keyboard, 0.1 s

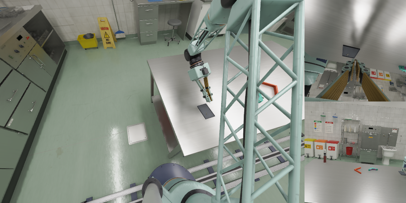R 405 588 424, 38 57 -73, 89 0 46, 6. Base. Head 38 56. Camera 666, 0 83 56, 100 0 0

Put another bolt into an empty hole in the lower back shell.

B 11 -8 1.1
